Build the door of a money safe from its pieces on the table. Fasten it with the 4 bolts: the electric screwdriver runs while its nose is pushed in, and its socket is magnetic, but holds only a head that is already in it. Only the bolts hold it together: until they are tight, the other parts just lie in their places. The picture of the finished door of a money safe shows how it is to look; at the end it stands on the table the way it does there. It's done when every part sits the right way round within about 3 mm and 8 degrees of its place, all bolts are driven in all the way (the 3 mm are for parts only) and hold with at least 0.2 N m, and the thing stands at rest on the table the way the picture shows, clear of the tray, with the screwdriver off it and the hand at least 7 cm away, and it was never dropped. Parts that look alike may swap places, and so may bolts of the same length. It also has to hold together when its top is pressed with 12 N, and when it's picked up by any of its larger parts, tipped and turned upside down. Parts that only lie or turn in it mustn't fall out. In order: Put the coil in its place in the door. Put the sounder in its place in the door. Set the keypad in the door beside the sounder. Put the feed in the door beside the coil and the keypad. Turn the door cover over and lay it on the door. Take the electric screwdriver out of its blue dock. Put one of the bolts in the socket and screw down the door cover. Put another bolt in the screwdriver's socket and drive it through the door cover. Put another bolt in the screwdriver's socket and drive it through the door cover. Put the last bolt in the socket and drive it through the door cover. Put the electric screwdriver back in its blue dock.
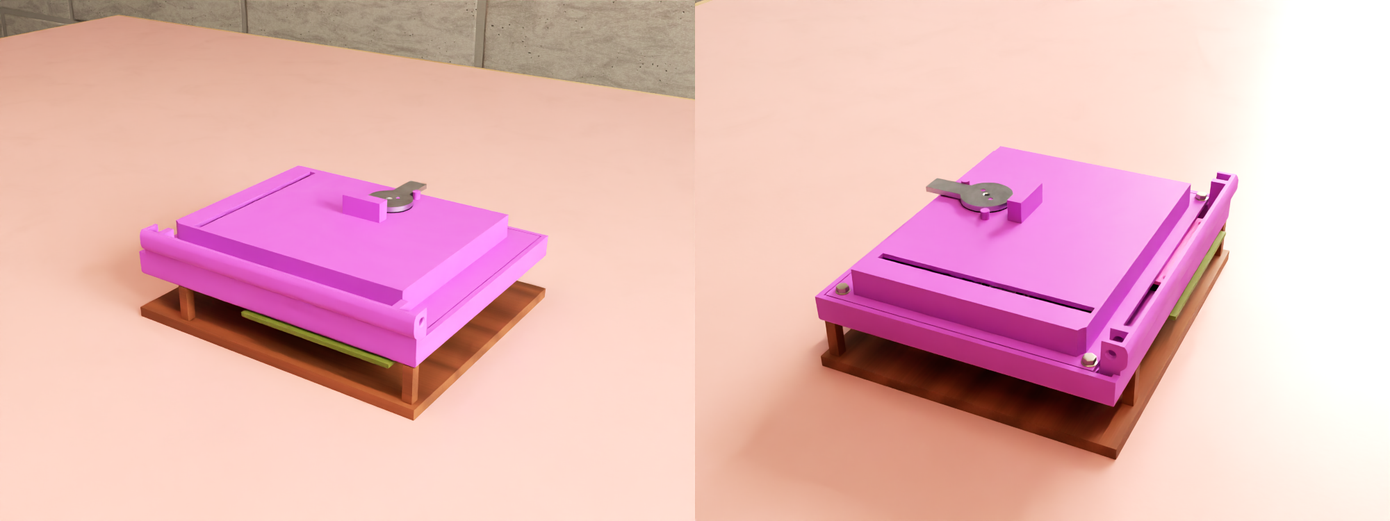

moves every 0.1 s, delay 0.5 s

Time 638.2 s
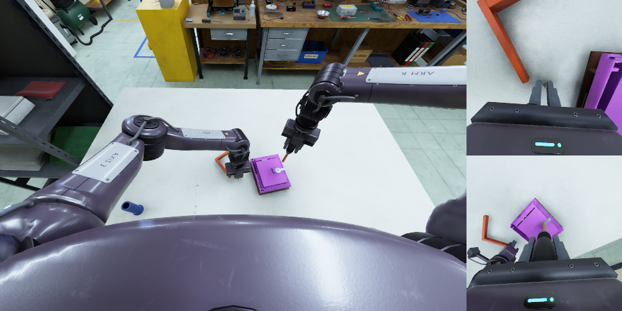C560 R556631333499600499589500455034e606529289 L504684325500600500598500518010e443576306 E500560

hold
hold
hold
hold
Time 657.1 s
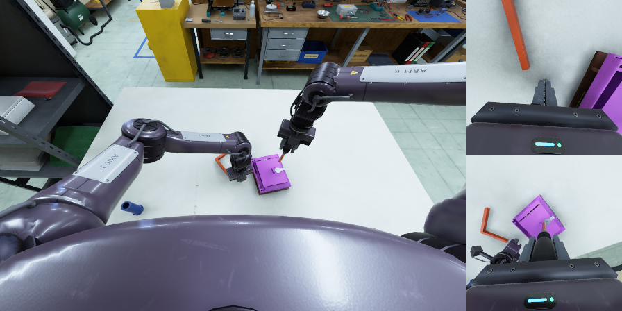C560 R548630333499600499596501471034e600528294 L506682321501600501593499537002e441576306 E500560

R454495493501472501500 L499495502522524484500e459491490
R462499494500476500500 L498495502524523484500
R471502496500482500500 L498494501525522485500e466504482
R482506498500488501500 L498494501526520487500e468518476
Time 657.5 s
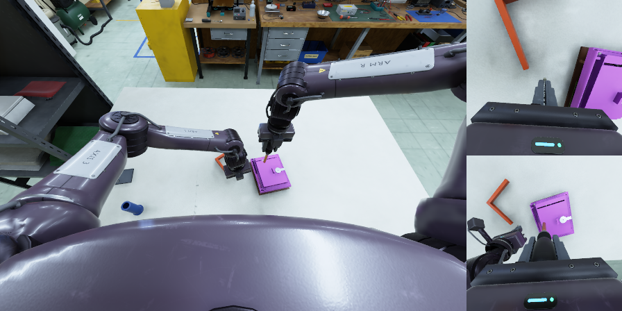C560 R529628331500600499599500513034e585524302 L505675322516598511597483517002e426572306 E500560

R491510498500494501500 L498495501528518489500e472527471
R498512498500498500500 L498495501530516490500e478532468
R500510499 L497493502532515490500e484533468
R501507499 L496493502534513491500
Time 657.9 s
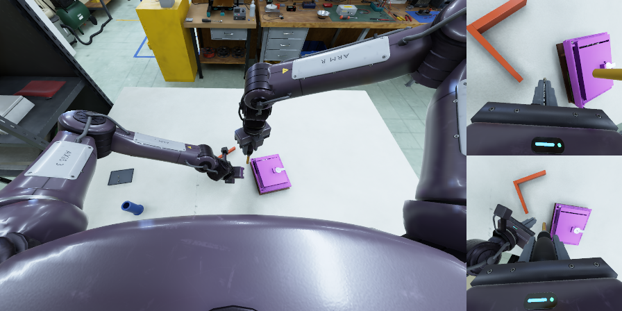C560 R512628329501600499587500550034e571523307 L505674323545584531589462474002e410570301 E500560

R501503499 L497493502533510492500
L501493502528508494500e510524486
R501499499 L505496503521506495500e509522485
L508498504512503497500
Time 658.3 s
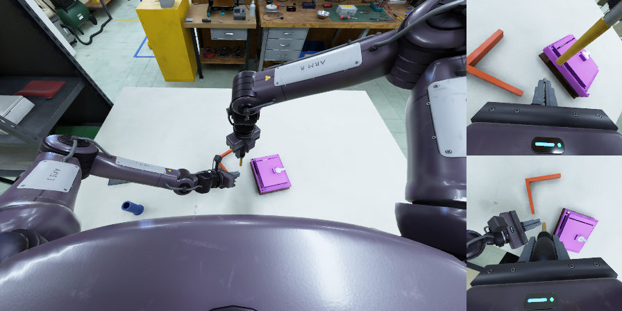C560 R508633329501600499582500557034e568526308 L504672324567558547571468437002e400583288 E500560

L509498505506501499500
L508499504
L506500502
hold
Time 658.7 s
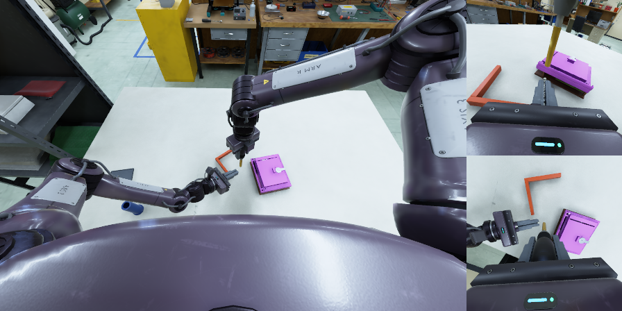C560 R508634329501600499582500557034e568527308 L503669326579527555559494419002e403593281 E500560

hold
hold
hold
hold
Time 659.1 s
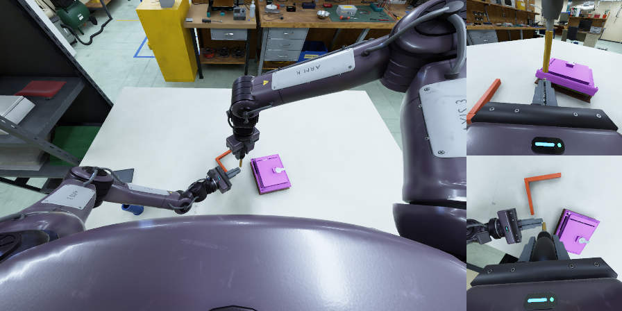C560 R507634329501600499582500557034e567527308 L507668328580521556557500418002e405595281 E500560

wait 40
R501500499
R500501498
R500502498
R500503498
R500502498
R500501498
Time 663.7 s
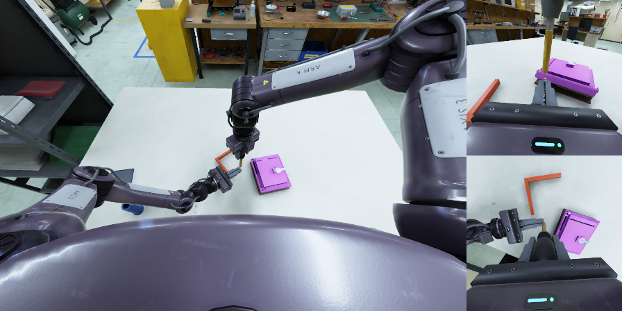C560 R508635329501600499582500557034e568527309 L507668328580521556557500418002e405595281 E500560

hold
hold
hold
hold
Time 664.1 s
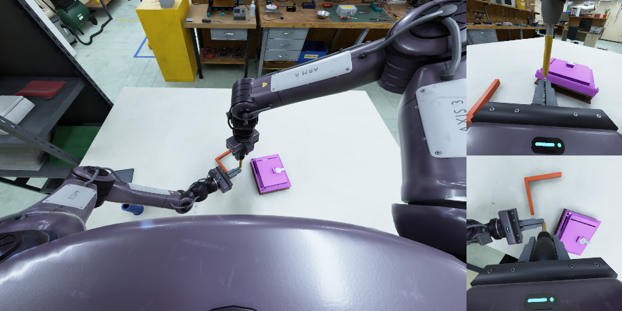C560 R507636328501600499582500557034e567528309 L507668328580521556557500418002e405595281 E500560

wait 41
R500499499
R500501498
R501502498
R501501499
R500500500
hold
R500499499
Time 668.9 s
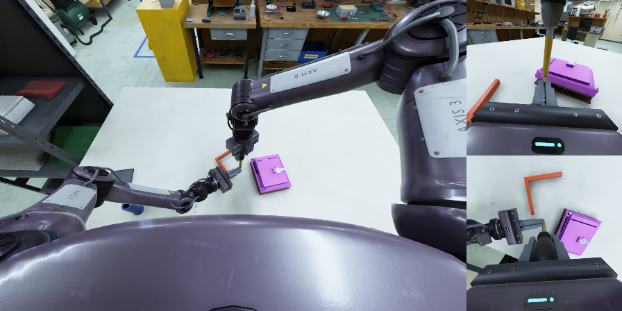C560 R507637328501600499582500557034e567528309 L507668328580521556557500418002e405595281 E500560

R500499498
R501499498
R502499498
R502500499
